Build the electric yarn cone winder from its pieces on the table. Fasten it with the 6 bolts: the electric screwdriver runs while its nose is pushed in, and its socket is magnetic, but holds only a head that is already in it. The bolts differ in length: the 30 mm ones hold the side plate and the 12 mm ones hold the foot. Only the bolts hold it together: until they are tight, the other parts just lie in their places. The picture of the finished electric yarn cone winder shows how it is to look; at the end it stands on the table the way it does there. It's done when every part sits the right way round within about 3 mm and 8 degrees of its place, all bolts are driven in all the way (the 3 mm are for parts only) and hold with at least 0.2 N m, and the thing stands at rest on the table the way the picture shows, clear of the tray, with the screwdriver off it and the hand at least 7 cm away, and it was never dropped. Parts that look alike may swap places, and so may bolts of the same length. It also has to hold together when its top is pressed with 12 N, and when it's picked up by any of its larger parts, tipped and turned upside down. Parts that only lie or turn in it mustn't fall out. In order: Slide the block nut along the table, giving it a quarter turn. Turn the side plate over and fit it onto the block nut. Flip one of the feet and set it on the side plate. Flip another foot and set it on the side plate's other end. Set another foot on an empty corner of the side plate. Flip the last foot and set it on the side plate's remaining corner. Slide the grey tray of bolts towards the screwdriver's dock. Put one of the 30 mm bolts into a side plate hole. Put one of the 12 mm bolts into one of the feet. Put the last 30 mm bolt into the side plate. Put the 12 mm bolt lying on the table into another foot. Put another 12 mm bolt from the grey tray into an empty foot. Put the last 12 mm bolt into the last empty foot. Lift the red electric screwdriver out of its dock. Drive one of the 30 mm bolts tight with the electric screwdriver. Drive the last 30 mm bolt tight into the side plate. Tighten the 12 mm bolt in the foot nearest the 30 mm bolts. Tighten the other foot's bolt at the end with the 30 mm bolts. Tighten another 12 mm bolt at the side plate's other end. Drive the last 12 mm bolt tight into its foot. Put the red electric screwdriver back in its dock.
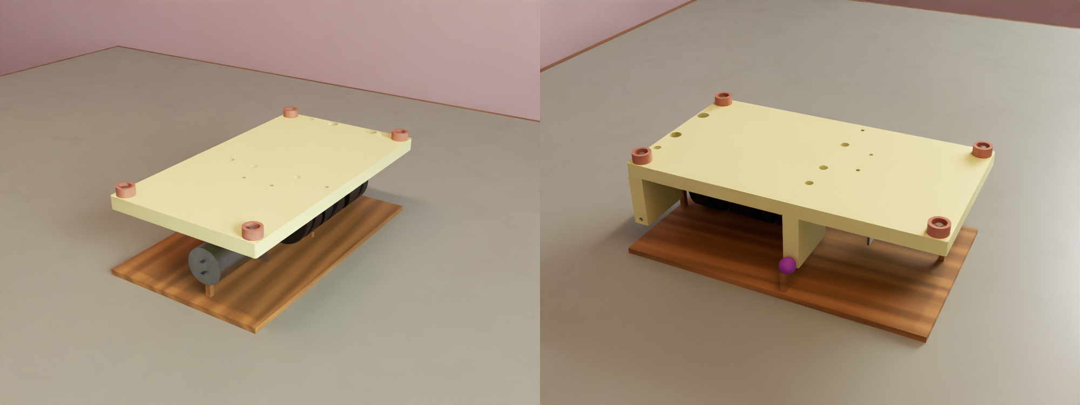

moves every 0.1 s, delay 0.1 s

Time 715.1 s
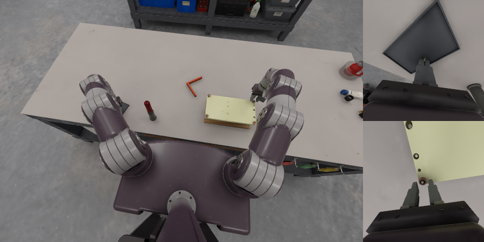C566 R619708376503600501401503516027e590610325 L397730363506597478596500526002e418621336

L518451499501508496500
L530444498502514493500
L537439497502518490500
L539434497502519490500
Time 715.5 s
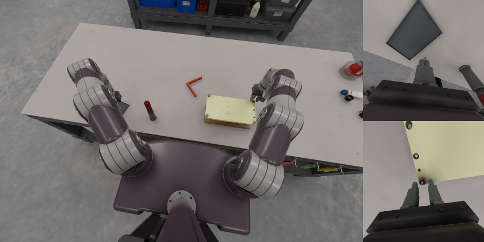C566 R619708376503600501401503516027e591610325 L404711363508598480599494514002e420600337

R500495499 L539434498502519490500
R500489499500500500503 L540437498503519489500
R495483498 L540444497503518489500
R488480496500500502494 L541453497503518490500
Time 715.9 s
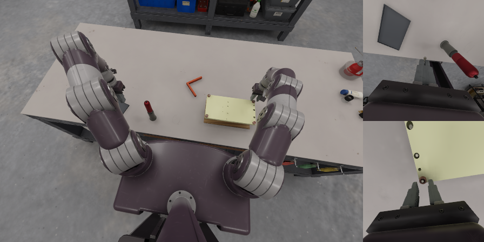C566 R619706377503600501401503516030e590608325 L419685362516597482597481486002e429575333

R475482494501500505500 L541464497504519490500
R460488491501499508497 L540475497505519490500
R451492490501499509500 L539483497506519490500
R448494490500500509500 L538488497506519490500
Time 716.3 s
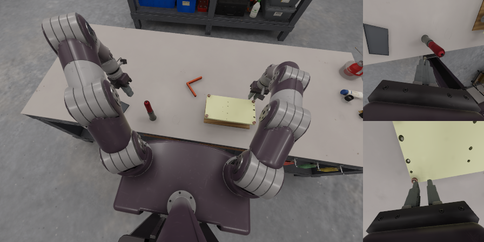C566 R608699375497600503401497515022e587597325 L436669361524596483587471460002e438562329

R448495490500500510500 L538491498506518491500
R449496490501500510496 L539493498507518491500
R449495490501500510500 L540495498507518491500
R449495490501500510500 L540496498508518491500
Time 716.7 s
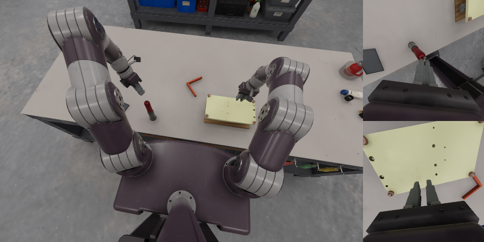C566 R587697371484599504402484515018e580589324 L452665361531594484569466436002e445558327

R448495490501499511500 L540499498508518491500
R449494489501499511497 L540503497509518491500
R449494489501500510507 L540511497509518491500
R448494489501500510500 L539520497510518491500
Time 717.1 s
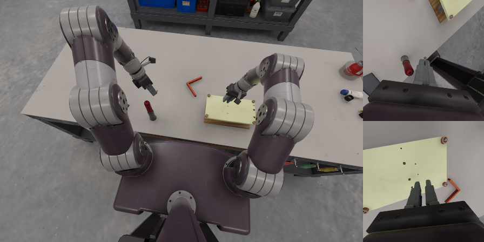C566 R566695367471596505406470514015e572584323 L469666360538591486546468417002e452557327

R447494490501500511500 L539530498510517491500
R448494491501499511496 L539540498510517491500
R449495491501499510500 L539548498511517492500
R449495490501500510500 L539554498512516492500
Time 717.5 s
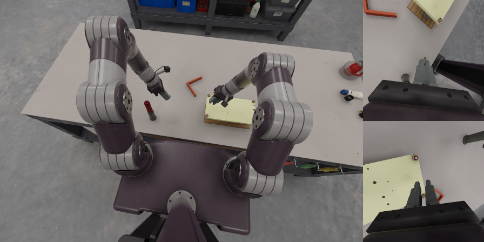C566 R544693364458591507411458514012e563582322 L486678359545588486519476405002e459567333

R451496491501500510500 L539554497512516492500
R456500492501500509500 L538550497513516492500
R464507495501500506500 L532539498512513494500
R472515498501500504500 L524526498509509495500
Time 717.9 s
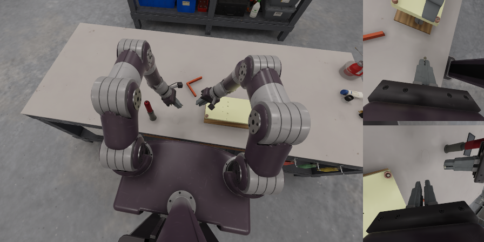C566 R524692360447585508416447513011e555583320 L502700359552585488493490401002e468587339

R480518500 L514514499505505497500
R487515501 L506505500
R493509500 L502500500501501499500
R497504499 L501499499
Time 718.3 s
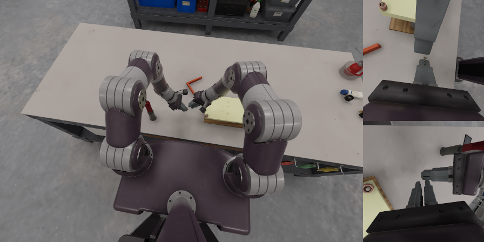C566 R515699360445583508418444513011e550589322 L508708358555583490484499401002e472595339

hold
hold
R500499499
hold
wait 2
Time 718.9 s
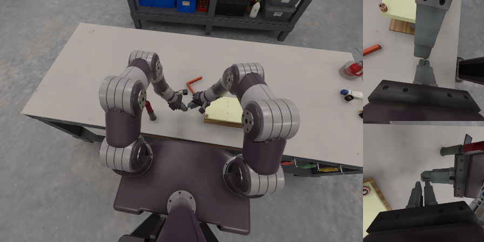C566 R514700360444583509418444513011e549591322 L509708359555583490484499401002e472595339

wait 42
R499502499
R498506499
R497508499
R497507500
R497505499
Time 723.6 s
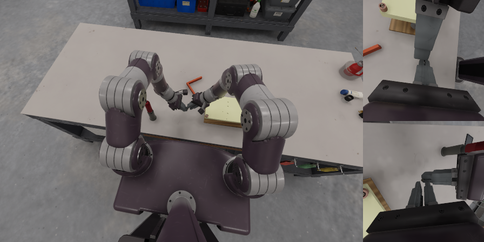C566 R513702360444583509418444513011e549593322 L509708359555583491484499401002e472595339

R497503499
hold
R500500499
R500500499500500500489 L500499499
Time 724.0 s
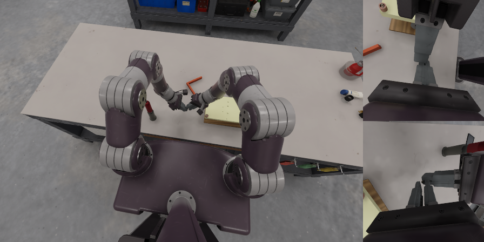C566 R512704360444583509418444513011e548594323 L509708359555583490484499401002e472595339

hold
hold
hold
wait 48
L500499499500500500514
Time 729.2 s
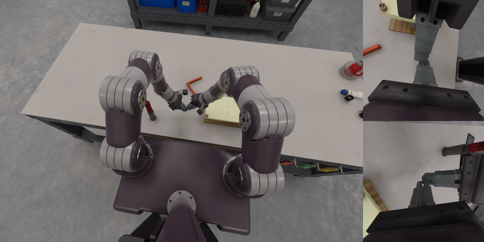C566 R512704360444583509418444513005e548595323 L509708359555583490484499401002e472595339

L500499499500500500508
hold
hold
R501497499
